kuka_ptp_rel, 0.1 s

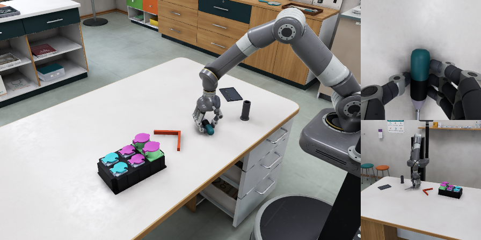R joints -29 41 -13 99 0 49 -61, 594 189 28, 0 0 -100, 53 85 0, 30, tips 0 -30 175, 30 23 178, 0 23 178, -30 23 178. Torso joints 680. Base. Camera -129 1197 915, 55 -61 -57, -74 -67 1

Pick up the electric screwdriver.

PTP_REL {A1 -0.17, A2 -0.41, A3 -0.09, A4 -0.07, A5 -0.30, A6 0.53, A7 0.06}
GRIP(14.7)
